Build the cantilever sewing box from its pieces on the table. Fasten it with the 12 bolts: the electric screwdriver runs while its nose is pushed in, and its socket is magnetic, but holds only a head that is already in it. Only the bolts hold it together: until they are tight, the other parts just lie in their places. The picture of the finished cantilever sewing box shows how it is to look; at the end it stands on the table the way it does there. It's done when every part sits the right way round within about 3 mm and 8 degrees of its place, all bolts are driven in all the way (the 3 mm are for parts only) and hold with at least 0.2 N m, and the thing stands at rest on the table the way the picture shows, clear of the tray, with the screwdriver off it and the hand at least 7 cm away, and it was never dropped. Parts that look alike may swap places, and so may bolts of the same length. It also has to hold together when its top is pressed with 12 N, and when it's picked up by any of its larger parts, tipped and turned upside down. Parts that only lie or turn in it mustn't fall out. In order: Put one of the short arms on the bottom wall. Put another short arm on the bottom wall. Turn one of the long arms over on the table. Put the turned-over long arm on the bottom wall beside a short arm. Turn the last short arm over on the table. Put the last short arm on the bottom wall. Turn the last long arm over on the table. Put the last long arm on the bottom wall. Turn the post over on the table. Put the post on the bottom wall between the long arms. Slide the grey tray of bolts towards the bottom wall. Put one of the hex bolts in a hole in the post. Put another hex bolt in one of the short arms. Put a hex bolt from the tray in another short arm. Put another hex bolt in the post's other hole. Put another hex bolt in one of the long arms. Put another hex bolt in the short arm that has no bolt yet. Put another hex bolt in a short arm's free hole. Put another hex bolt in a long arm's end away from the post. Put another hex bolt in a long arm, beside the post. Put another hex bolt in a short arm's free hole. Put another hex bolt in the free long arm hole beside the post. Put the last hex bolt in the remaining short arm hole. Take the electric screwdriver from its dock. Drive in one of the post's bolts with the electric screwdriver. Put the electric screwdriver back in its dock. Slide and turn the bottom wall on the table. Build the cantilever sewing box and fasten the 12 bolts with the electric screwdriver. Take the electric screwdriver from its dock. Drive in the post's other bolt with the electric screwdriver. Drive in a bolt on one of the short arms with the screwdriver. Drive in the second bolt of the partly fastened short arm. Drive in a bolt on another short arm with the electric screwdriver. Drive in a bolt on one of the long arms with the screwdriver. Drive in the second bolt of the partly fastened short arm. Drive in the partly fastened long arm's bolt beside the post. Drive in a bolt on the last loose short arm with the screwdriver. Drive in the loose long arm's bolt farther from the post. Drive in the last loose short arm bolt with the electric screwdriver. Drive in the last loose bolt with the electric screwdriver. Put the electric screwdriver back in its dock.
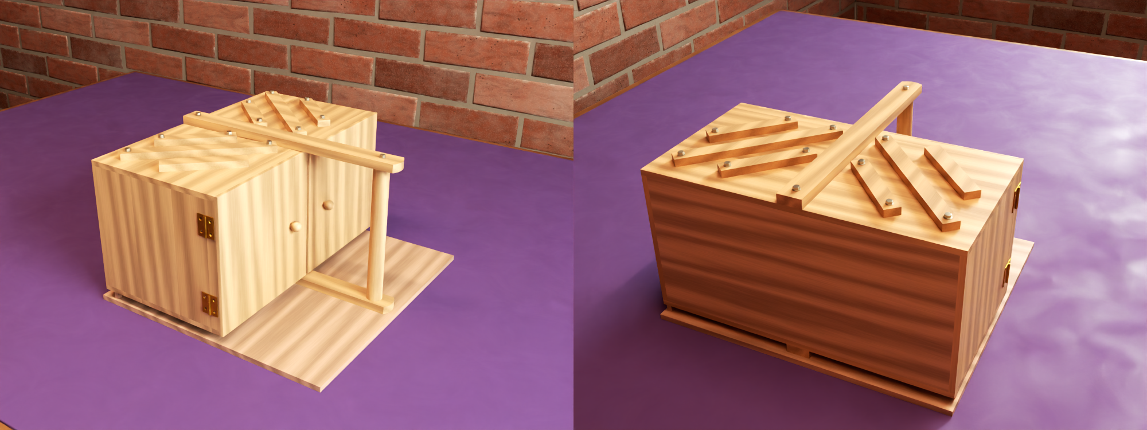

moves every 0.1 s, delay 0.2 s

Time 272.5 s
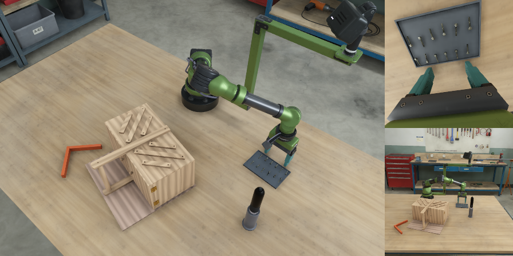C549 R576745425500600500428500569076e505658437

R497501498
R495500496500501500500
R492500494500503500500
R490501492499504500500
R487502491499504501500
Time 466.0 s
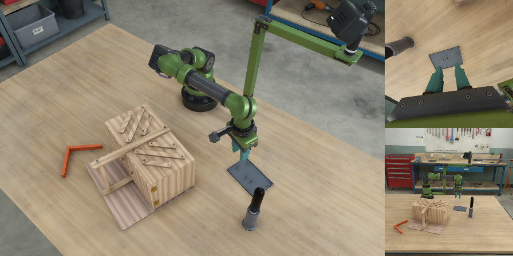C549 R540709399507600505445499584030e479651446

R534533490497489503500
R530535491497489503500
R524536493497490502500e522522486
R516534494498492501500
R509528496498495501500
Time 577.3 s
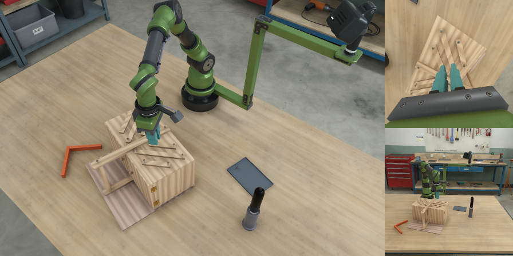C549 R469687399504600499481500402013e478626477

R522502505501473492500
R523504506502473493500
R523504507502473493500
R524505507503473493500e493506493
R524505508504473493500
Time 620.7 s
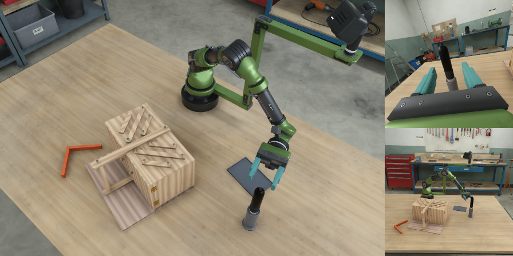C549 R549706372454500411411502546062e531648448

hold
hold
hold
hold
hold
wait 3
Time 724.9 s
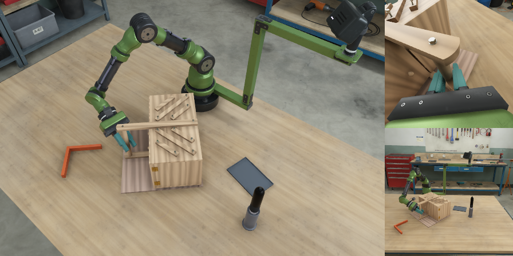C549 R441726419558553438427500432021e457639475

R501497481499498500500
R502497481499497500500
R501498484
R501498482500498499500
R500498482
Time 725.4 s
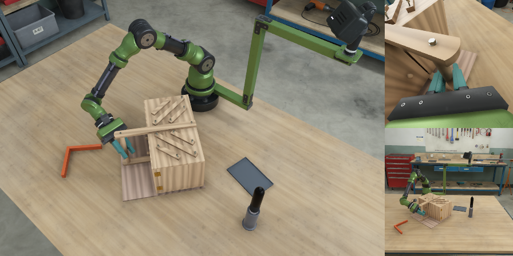C549 R441726412560553441430500429021e456642472

R501498481500498500500
R501498482500498500500
R502498482500497499500
R502498482
R501498480499498499500
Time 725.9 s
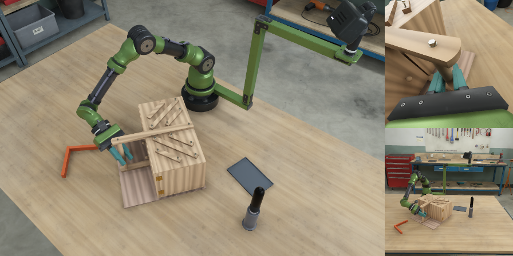C549 R440727406562554443432500426022e455645469

R502498481499498500500
R503498482500498500500
R503498482500498500500
R503498481500498499500
R503497481500498499500
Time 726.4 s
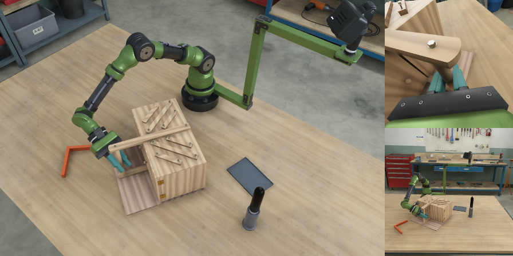C549 R440727399564554445435500424022e454649465

R503497481499498499500
R502498481500498499500
R502498482500498500500
R502498484500498500500
R502497487
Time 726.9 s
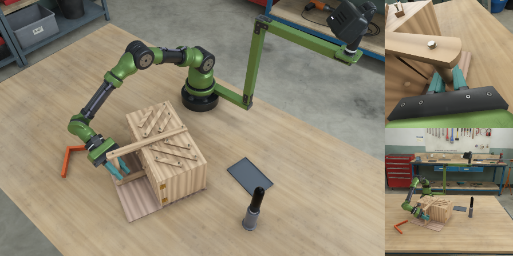C549 R440727390567553448439500421022e453656461

R502497488500499500500
R501497489
R501497491
R501497493
R501497494500500499500
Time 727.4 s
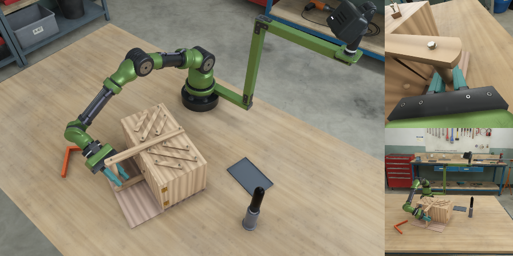C549 R440727386568553450441500419022e453659458

hold
hold
hold
hold
hold
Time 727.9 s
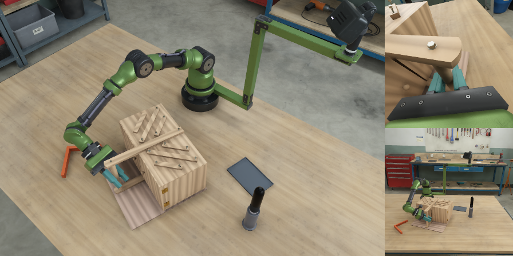C549 R440727385568553450441500419022e453660458

hold
hold
hold
hold
hold
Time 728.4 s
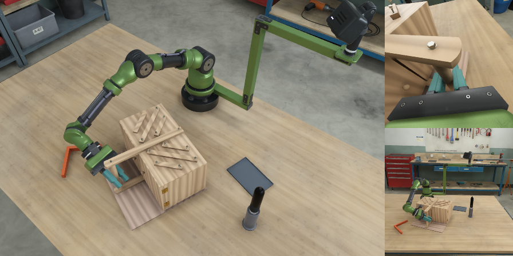C549 R440727385568553450441500419022e453660458

hold
hold
hold
hold
hold
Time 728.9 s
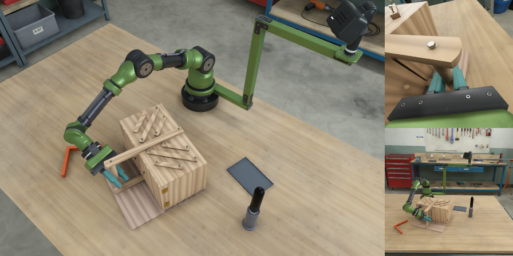C549 R440727385568553450441500419022e453660458

hold
hold
hold
hold
hold
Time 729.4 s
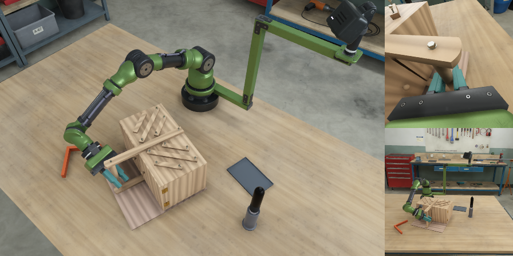C549 R440727385568553450441500419022e453660458

hold
hold
hold
hold
hold
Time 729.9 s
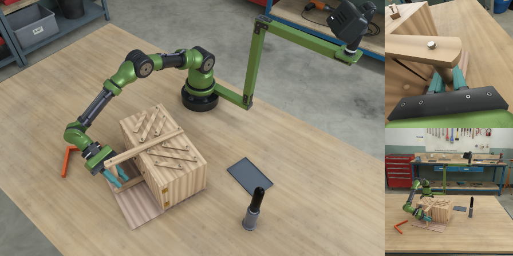C549 R440727385568553450441500419022e453660458

hold
hold
hold
R501497497500500500490
R500498499
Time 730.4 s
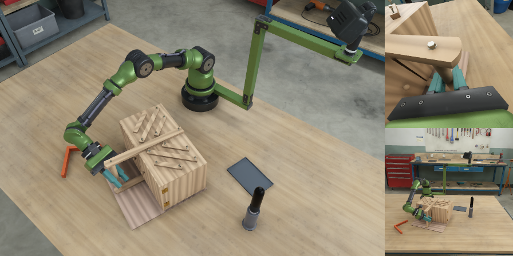C549 R440727385568553450441500419022e453660458

R500498500500500500530
hold
hold
hold
hold
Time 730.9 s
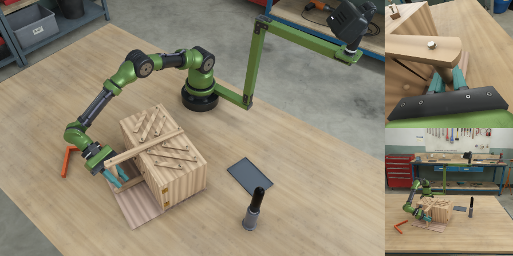C549 R440727385568553450441500419021e453660458

hold
hold
hold
hold
hold
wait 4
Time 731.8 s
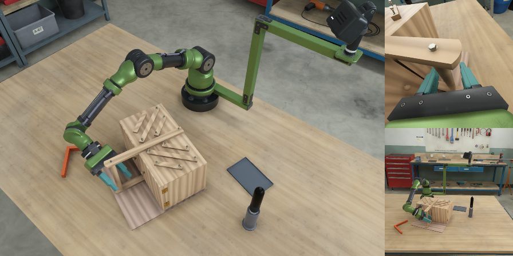C549 R440726385568553450441500419052e453660458

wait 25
R499500501
R497499502
R494498505
R489497508
R485496510
R483496512
R482494513
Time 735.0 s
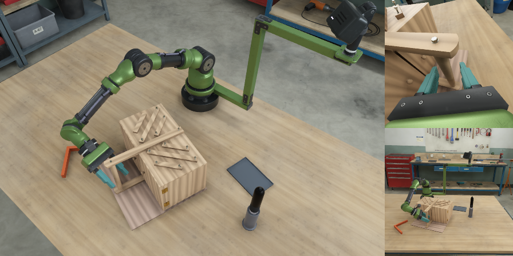C549 R436725387568553450441500419052e452660459

R482490513
R484485511
R486479510
R489472508500499500500
R493466506500498500500
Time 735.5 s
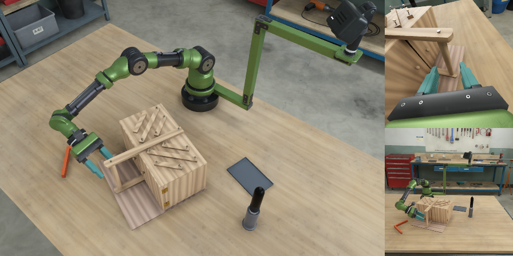C549 R426718394568553450441500419052e447661464

R498462504501496502500
R503459504503493504500
R509459504504489506500
R516461505505485509500
R521463506506482512500
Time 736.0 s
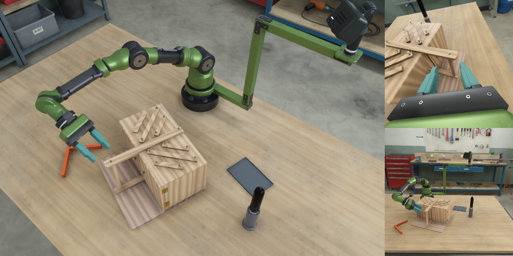C549 R425700397570558457448500415052e448657466

R526466507505480514500
R530472507504478515500
R534480508504478515500
R537488510503478515540
R538493512501478516540
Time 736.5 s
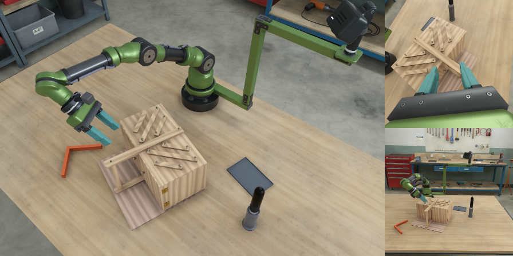C549 R441681401561579490485499401052e459647461

R537497512500478516540
R535500512499478516540
R532503513497478515540
R530506512496478515531
R527507511495478515500
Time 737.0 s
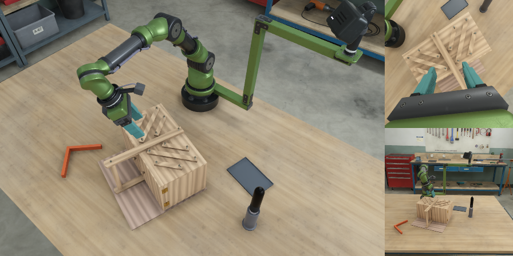C549 R460680407534594509527499404077e481628469

R523507510493478514500
R518507508493480513500
R514506506493482511500
R509504504494485508500
R505502502495490505500
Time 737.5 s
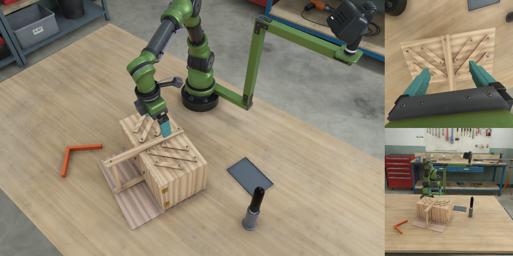C549 R472684412506600504561500421094e494619483

R503501501497494503500
hold
hold
R500500500
hold
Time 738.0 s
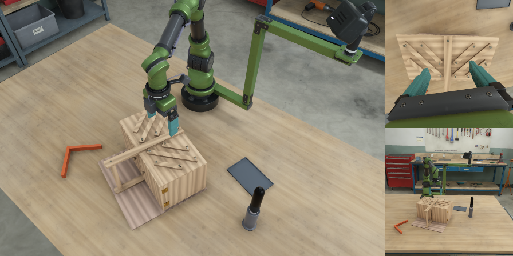C549 R473684413501600500569499428094e496617487

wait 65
R500500499500499500500
R500501495500497500500
R500502490500494500500
R500502483500490500500
R500503475500487500500
R499506467500485500500
R498507461500484500500
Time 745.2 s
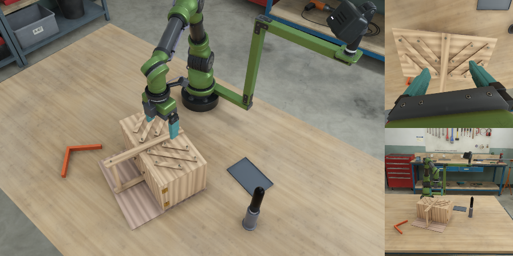C549 R473685407501600500577499437094e494620480

R498506459499485501500
R499506458499485500500
R499507459500484500500
R498507462500484500500
R499506467499486500500
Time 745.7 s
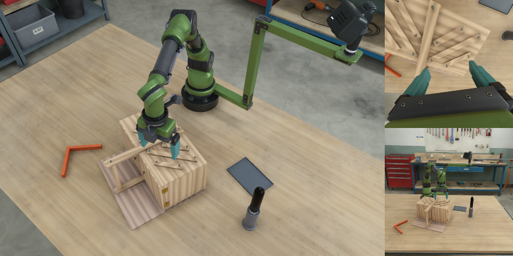C549 R473688388501600500591500459094e489629464

R499504474499488500500
R500503483499491500500
R499503491499495500500
hold
R500500499500499500500
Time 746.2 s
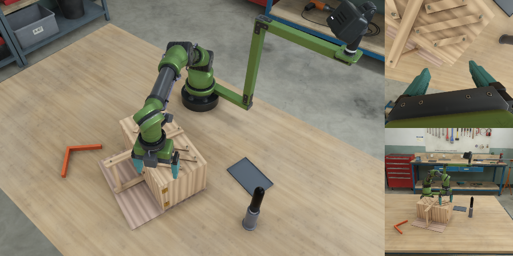C549 R472691373501600500598499482094e487644448

hold
hold
hold
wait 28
R501500501500498500500
R503499502500495500500
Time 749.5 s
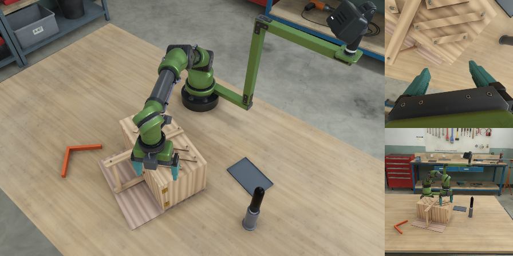C549 R472691372501600500599499484094e487645447

R506499505500491500500
R510500509500487500460
R515500513500483500460
R519501516500479500460
R520503518500477500500
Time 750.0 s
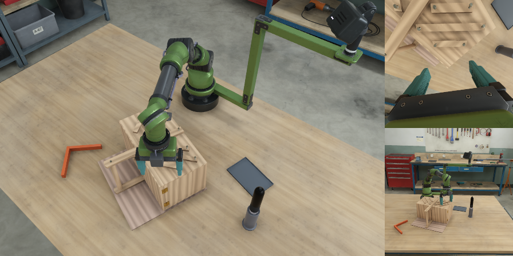C549 R477691376501600500600499504094e488639452

R520506519500477500500
R517507516500480500460
R513507512500484500460
R509506507500489500463
R505505504500492500500
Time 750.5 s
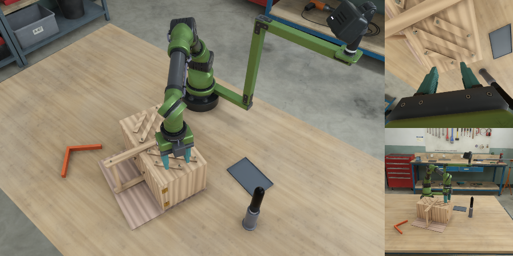C549 R486694384500600500591500542053e490630462

R502504502
hold
hold
hold
hold
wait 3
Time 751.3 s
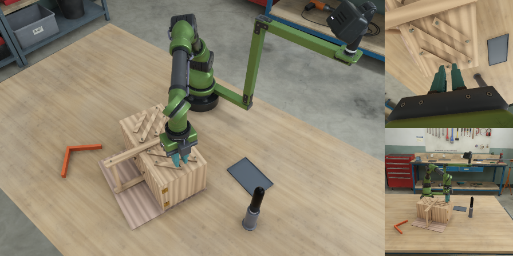C549 R487696385500600500588500548017e490629463

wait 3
R500502500
R500504500
R500506500
R500506500
R500507499
R500507499
R500505500
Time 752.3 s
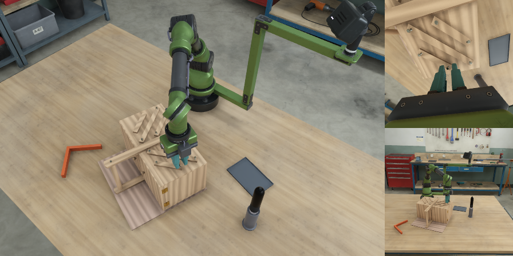C549 R487698385500600500588500548017e490630462

R500503500
hold
hold
R500500500500500500496
hold
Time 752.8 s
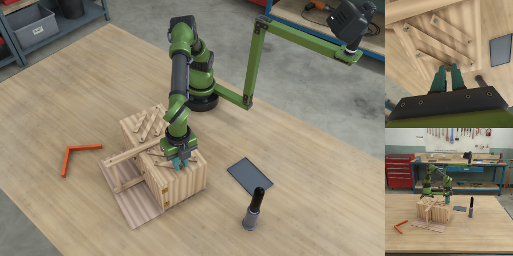C549 R487700385500600500588500548017e490630462

hold
R500500500500500500497
hold
R500499500500500500497
hold
R500500500
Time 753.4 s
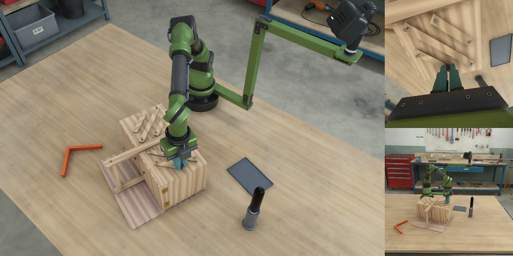C549 R487700385500600500588500548010e490630462

hold
R500500501500500500497
hold
R500500500
hold
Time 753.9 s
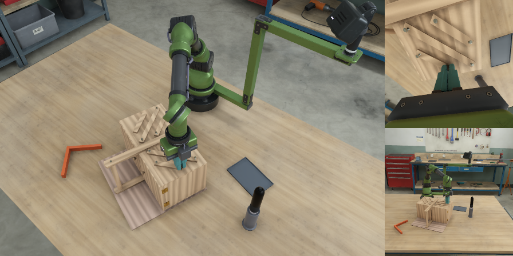C549 R487700385500600500588500548006e490630462

hold
hold
hold
hold
hold
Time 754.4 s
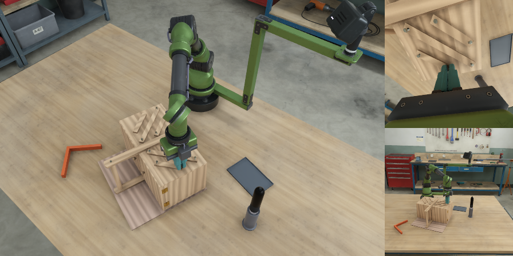C549 R487700385500600500588500548006e490630462

hold
hold
hold
hold
hold
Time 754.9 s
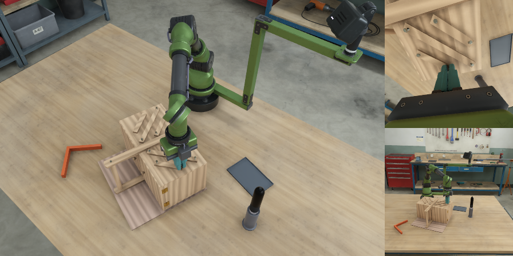C549 R487700385500600500588500548006e490630462

R500499500
hold
R501499500
hold
R500501500
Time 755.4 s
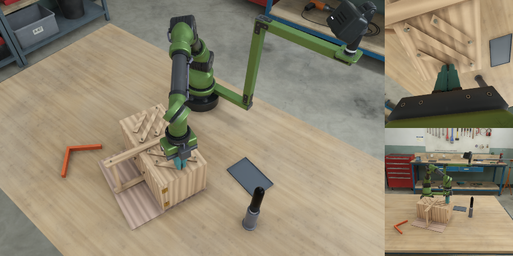C549 R487700385500600500588500548006e490630462

R500502500
R500502500
hold
hold
hold
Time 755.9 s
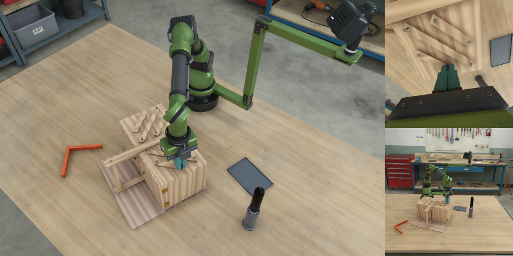C549 R487700385500600500588500548006e490630462

hold
hold
hold
hold
hold
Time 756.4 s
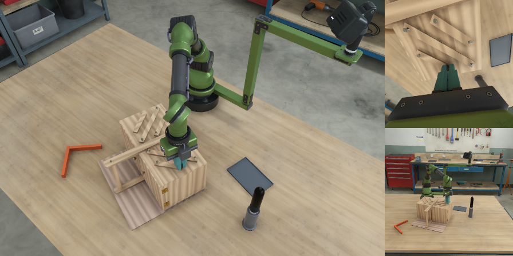C549 R487700385500600500588500548006e490630462

hold
hold
hold
R501501500
hold
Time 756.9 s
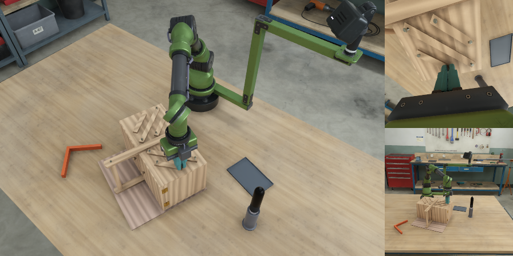C549 R487700385500600500588500548006e490630462

hold
R501501501
R500501501
hold
R499501500
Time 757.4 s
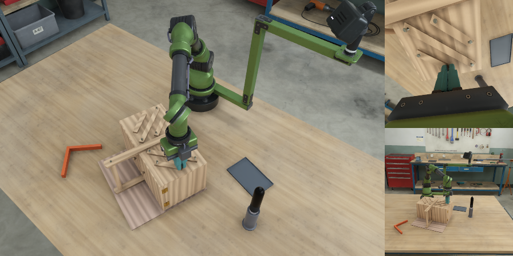C549 R487700385500600499588500548006e490630462

hold
R499501499
hold
R500501499
R501501500
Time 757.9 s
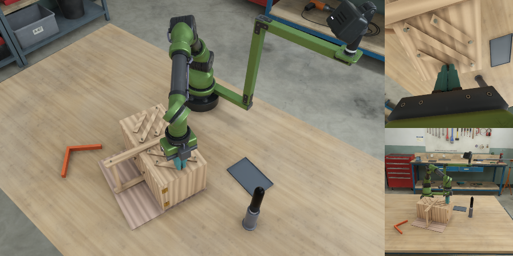C549 R487700385500600500588500548006e490630462

hold
hold
R501501501
hold
hold
